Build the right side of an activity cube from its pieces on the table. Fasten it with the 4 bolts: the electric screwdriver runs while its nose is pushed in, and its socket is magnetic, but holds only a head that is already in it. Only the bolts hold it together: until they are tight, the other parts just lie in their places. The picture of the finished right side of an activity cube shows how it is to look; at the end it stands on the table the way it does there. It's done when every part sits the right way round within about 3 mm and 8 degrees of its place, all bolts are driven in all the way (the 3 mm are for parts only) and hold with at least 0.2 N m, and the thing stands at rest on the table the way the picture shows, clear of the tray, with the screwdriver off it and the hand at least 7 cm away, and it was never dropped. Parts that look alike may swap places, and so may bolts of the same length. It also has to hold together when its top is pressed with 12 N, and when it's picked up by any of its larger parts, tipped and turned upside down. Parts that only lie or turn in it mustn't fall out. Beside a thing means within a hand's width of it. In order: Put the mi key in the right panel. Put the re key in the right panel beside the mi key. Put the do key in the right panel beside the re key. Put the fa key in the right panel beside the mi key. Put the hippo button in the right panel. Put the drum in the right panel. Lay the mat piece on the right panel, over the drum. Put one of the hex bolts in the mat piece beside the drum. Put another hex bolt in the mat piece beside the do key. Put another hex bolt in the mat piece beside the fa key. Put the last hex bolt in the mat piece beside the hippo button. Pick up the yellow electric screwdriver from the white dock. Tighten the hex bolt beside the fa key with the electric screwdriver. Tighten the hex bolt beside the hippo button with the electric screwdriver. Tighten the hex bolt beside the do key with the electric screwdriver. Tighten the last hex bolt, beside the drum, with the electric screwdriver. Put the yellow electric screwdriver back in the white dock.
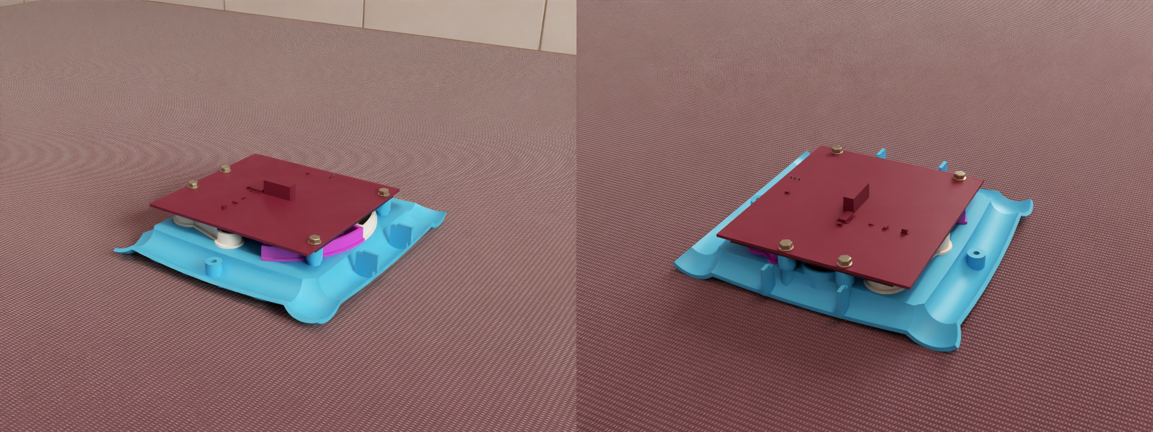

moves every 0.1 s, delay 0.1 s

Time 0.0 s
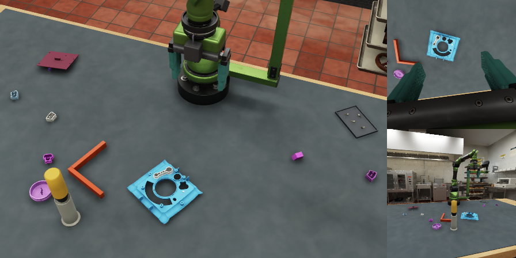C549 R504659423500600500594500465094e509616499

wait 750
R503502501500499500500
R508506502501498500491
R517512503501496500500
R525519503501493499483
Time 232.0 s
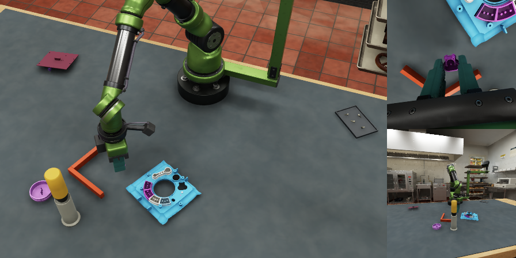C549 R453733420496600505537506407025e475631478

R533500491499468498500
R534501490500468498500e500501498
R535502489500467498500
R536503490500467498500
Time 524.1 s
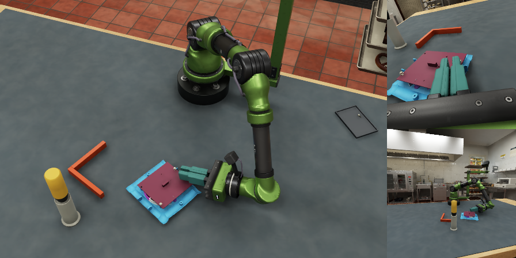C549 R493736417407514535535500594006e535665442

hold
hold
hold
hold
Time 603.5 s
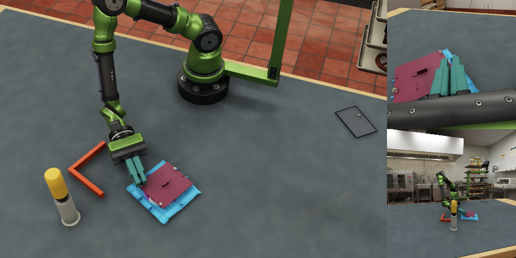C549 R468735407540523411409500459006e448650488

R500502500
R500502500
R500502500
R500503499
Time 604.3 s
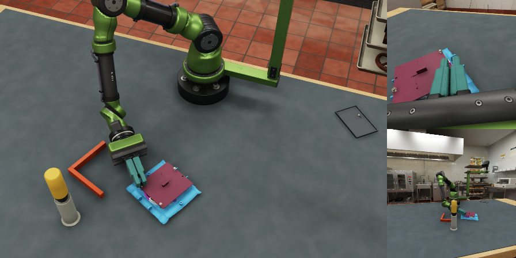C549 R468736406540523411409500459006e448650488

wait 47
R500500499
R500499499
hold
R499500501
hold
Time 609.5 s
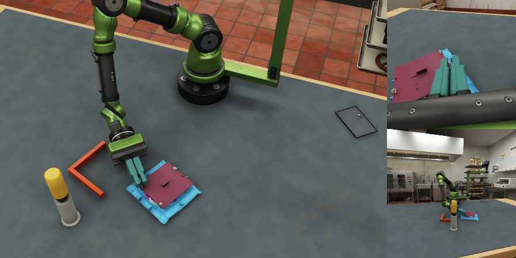C549 R468735406540523412409500459006e448650487

R499502500
hold
R500502500
R500500500
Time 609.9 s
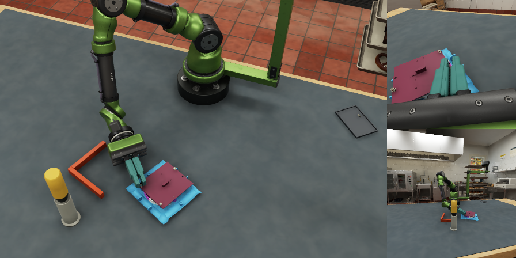C549 R468736406540523411409500459006e448651488

hold
hold
hold
hold
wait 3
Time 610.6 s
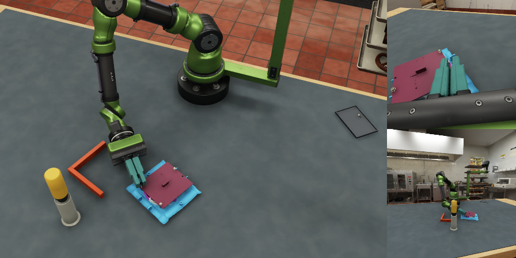C549 R467736406540523411409500459006e448651487

hold
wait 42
R500499500
R500498501
hold
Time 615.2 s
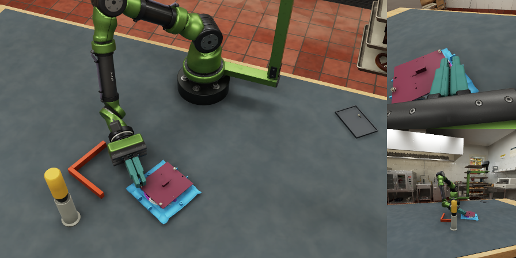C549 R467735406540523411409500459006e448650488

hold
R500501500
hold
R500502500
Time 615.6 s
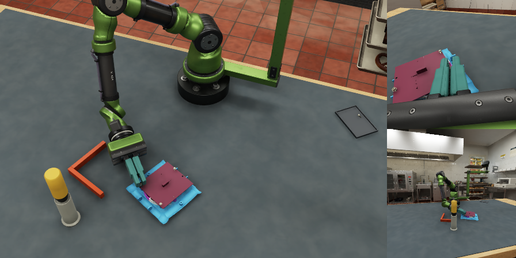C549 R468735407540523411409500459006e448650488

hold
hold
R500501500
hold
R500502500
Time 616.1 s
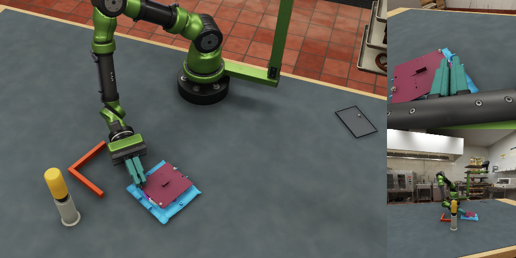C549 R468736407540523411409500459006e448651488

R500502500
R500502500
hold
R500501500
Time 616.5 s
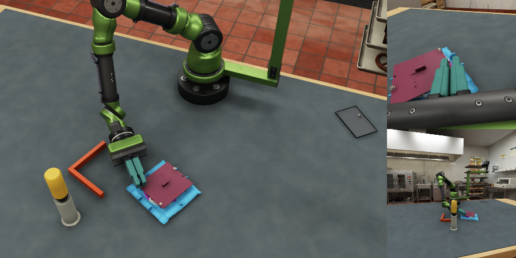C549 R468737407540523411409500459006e448651487

hold
hold
hold
hold
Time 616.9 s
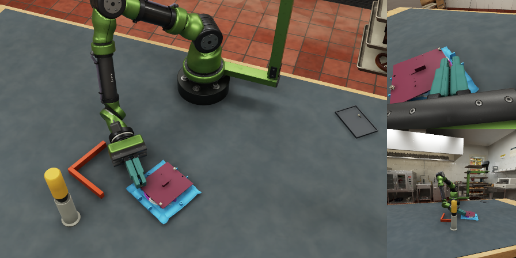C549 R468737407540523411409500459006e448652487

hold
hold
hold
hold
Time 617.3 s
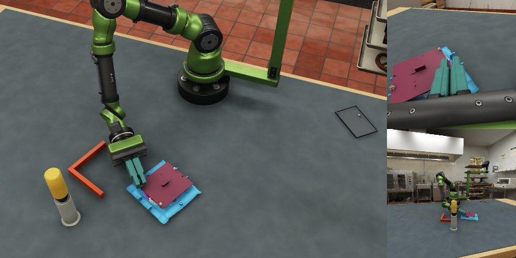C549 R468737407540523411409500459006e448652487

hold
hold
hold
hold
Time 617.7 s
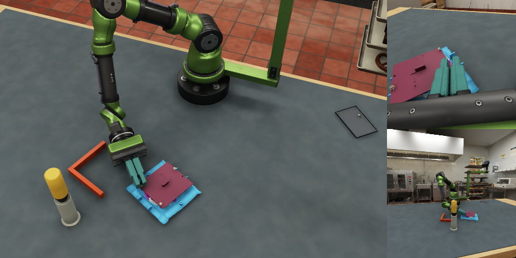C549 R468737407540523411409500459006e448652487

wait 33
R500501500500500500514
R500501500500500500511
hold
hold
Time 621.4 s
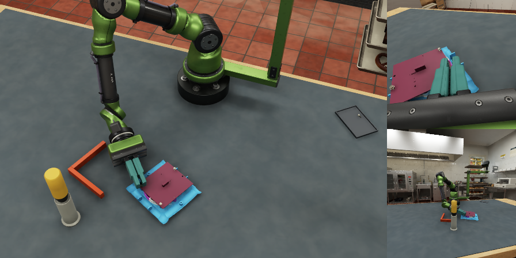C549 R467737407540523411409500459013e447652487

hold
hold
hold
hold
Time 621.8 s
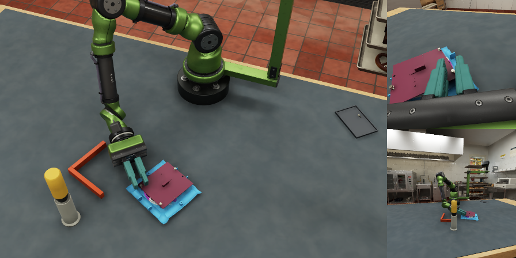C549 R468737407540523411409500459017e447652487

hold
hold
hold
hold
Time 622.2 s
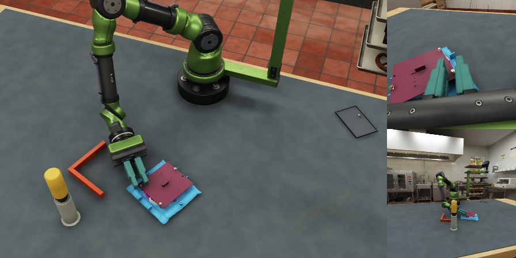C549 R468737407540523411409500459017e447652487

hold
hold
hold
hold
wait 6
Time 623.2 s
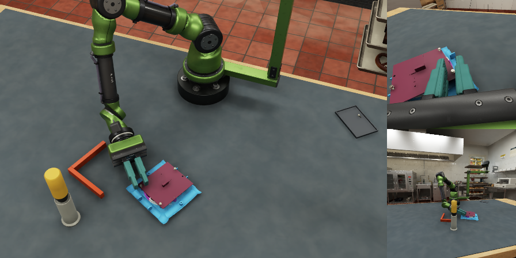C549 R468737407540523411409500459017e447652487

hold
hold
hold
hold
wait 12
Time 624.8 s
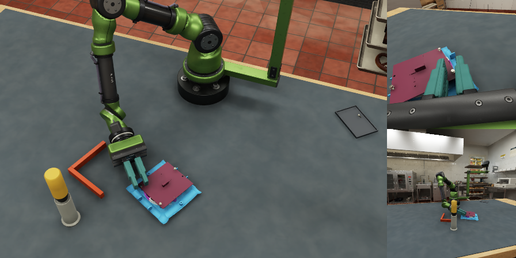C549 R468737407540523411409500459017e447652487

hold
hold
hold
hold
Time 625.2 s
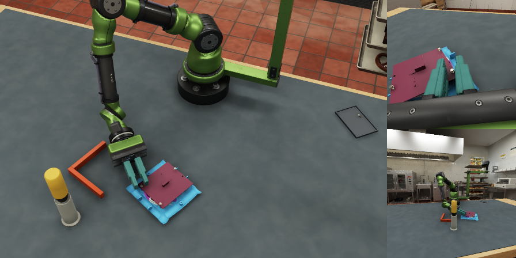C549 R468737407540523411409500459017e447652487

hold
hold
hold
hold
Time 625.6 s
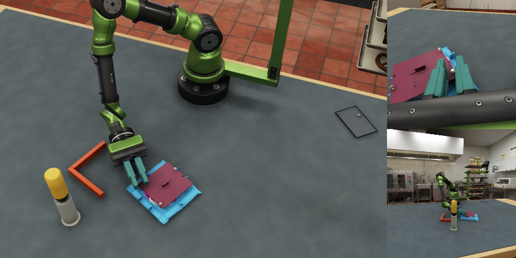C549 R468737407540523411409500459017e447652487

hold
hold
hold
hold
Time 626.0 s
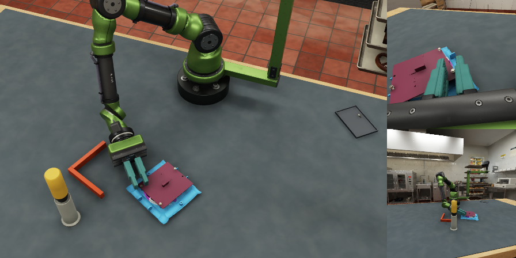C549 R468737407540523411409500459017e447652487

hold
hold
hold
hold
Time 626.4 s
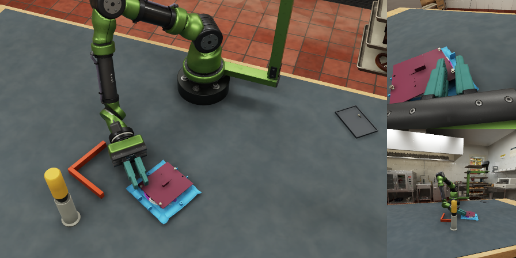C549 R468737407540523411409500459017e447652487

hold
hold
hold
hold
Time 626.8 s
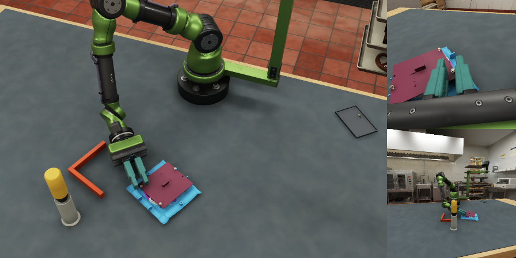C549 R468737407540523411409500459017e447652487

hold
hold
hold
hold
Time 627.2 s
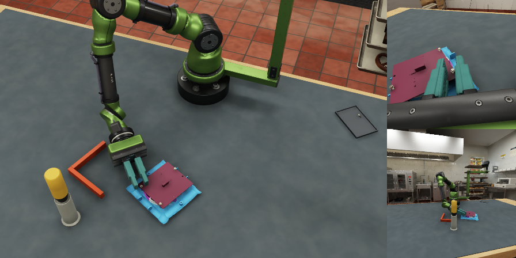C549 R468737407540523411409500459017e447652487

hold
hold
hold
hold
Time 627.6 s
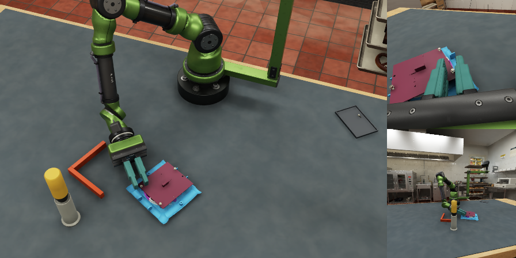C549 R468737407540523411409500459017e447652487

hold
hold
hold
hold
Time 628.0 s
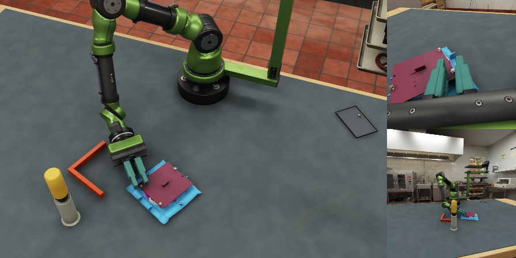C549 R468737407540523411409500459017e447652487

hold
hold
hold
hold
